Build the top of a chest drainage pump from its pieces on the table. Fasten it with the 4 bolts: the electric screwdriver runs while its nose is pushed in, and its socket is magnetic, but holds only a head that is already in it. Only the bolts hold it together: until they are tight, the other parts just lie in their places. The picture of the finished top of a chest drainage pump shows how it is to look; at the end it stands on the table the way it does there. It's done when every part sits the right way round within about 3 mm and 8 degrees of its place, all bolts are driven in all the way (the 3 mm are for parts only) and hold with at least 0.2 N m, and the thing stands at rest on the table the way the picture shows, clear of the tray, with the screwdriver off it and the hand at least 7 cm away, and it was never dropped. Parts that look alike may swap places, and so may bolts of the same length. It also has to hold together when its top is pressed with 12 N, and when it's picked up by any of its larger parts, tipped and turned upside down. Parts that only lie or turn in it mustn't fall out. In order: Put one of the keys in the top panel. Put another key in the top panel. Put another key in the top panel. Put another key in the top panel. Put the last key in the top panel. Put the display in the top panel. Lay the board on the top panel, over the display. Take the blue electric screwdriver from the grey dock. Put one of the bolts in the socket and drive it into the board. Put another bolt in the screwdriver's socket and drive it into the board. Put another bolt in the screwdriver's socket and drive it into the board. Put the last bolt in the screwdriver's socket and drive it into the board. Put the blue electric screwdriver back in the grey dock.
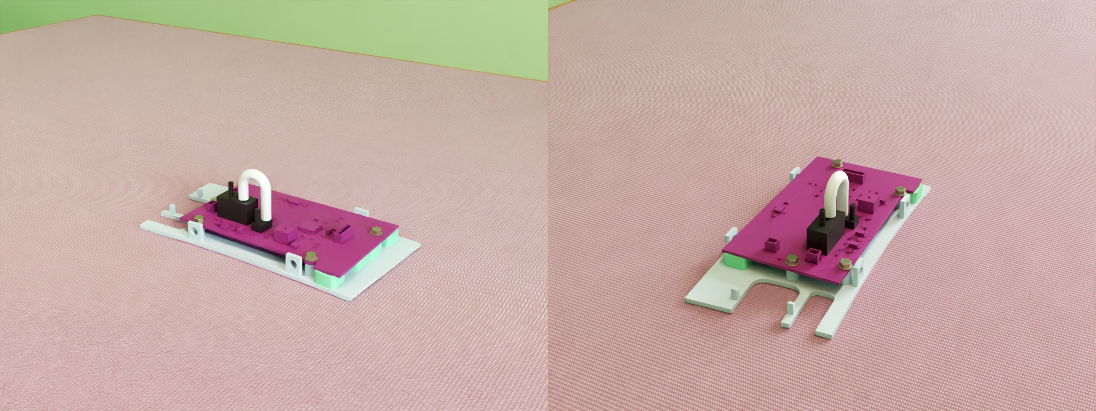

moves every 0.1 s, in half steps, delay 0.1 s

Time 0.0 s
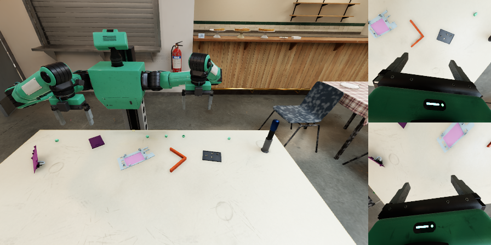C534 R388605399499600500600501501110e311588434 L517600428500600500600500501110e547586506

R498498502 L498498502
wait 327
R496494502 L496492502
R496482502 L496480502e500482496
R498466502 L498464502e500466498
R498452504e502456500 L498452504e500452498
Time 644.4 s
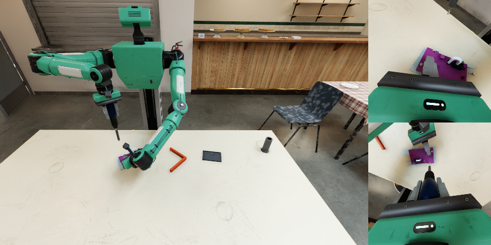C534 R412615430502600497423500436037e325559468 L419679419435552555565499576000e493626471

R496538502 L500512504
R496544504 L500506504
R498546504
R498546504
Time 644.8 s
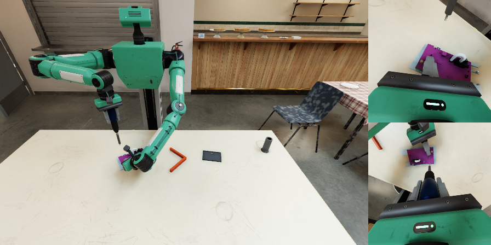C534 R412623430502600497423500436037e325563467 L419682419435553555564500576000e491626471

R500546504e502522496 L500504504
R500542504 Le486494498
R502536502e506518497
R502532502 Le496504498
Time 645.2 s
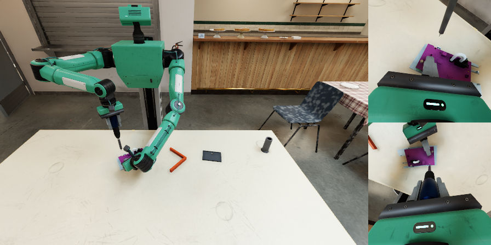C534 R411633431502600497423500436037e325568467 L419682419435552555564500576000e490625471

R504518498
R500516502
R498514504
R500506502
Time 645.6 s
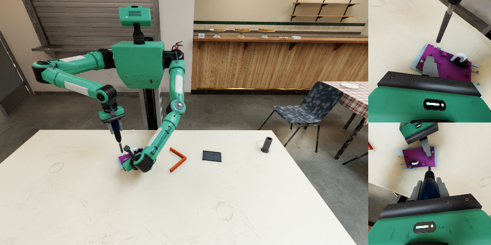C534 R412639430502600497423500436037e326570466 L419682419435552555564500576000e490625471

hold
R500498502
hold
hold
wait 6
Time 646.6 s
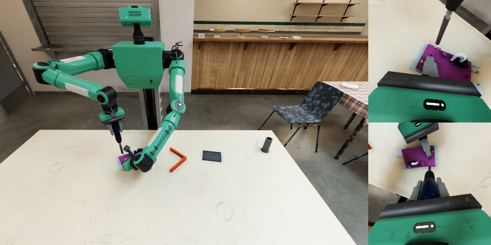C534 R412641431502600497423500436037e326571466 L419682419435552555564500576000e490625471

hold
hold
hold
hold
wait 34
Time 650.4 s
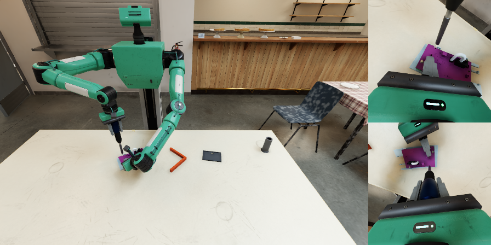C534 R412641431502600497423500436037e326571466 L419682419435552555564500576000e490625471

hold
hold
hold
hold
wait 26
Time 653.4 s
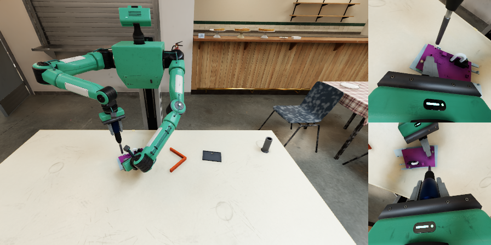C534 R412641431502600497423500436037e326571466 L419682419435552555564500576000e490625471

hold
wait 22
R502498500 L503504506
R502502500
R502506500 L503506506
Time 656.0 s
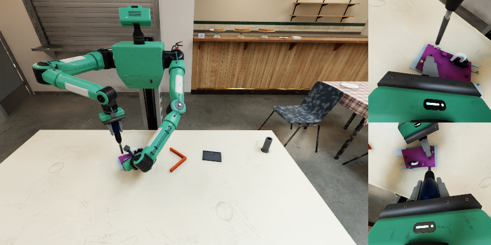C534 R412641430502600497423500436037e326571466 L419682419435552555564500576000e490625471

R502508500 L505508506
R502506502
R500502502
R498500504
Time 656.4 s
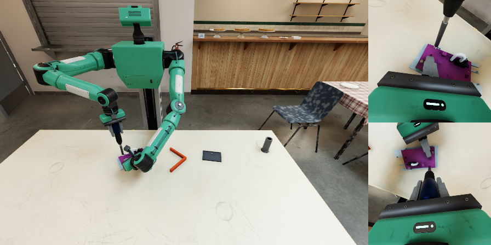C534 R412643430502600497423500436037e326572466 L419682419435552555564500576000e490625471

R498500504
R498500504
R498500504
hold
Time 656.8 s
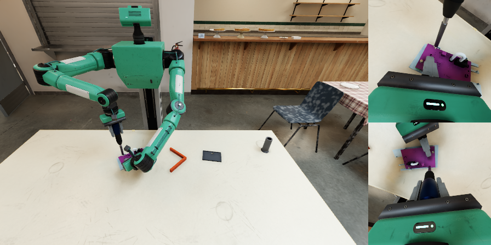C534 R412644431502600497423500436037e326572466 L419682419435552555564500576000e490625471

R498498502
R500498500
hold
R502498500
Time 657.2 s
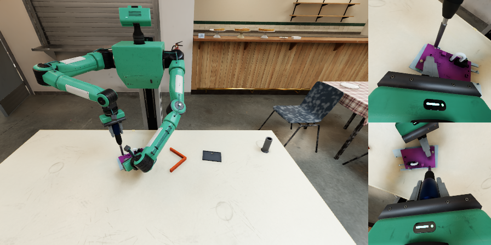C534 R412644431502600497423500436037e325573466 L419682419435552555564500576000e490625471

R500496500
hold
hold
hold
